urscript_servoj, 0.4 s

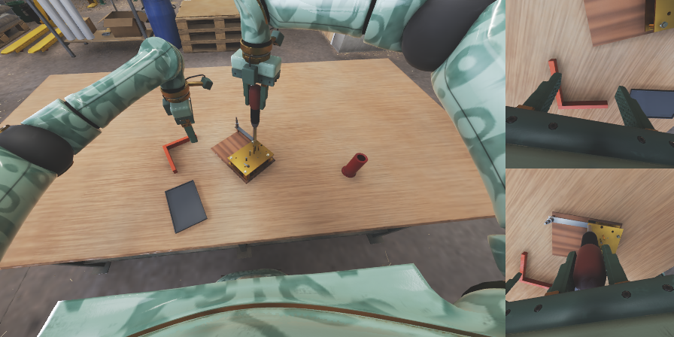R joints 115 9 -106 65 -103 101 51, 593 -52 207, 0 0 -100, -50 -87 0, 35. L joints 84 24 -68 75 113 -123 10, 594 156 117, 0 0 -100, -98 -20 0, 80. Torso joints 253. Base. Camera 171 -6 513, 54 -5 -84, -9 -100 0
servoj([2.0106, 0.1585, -1.8530, 1.1268, -1.7921, 1.7560, 0.8965]) # right
rq_move(173) # right
servoj([1.4584, 0.4173, -1.1905, 1.3023, 1.9713, -2.1426, 0.1780]) # left
rq_move(70) # left
set_torso([0.253])
set_base([0.000, 0.000, 0.0000])

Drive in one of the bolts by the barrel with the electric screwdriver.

servoj([1.9975, 0.1610, -1.8511, 1.1271, -1.7911, 1.7444, 0.9001]) # right
rq_move(196) # right
servoj([1.4589, 0.4153, -1.1899, 1.2974, 1.9709, -2.1427, 0.1753]) # left
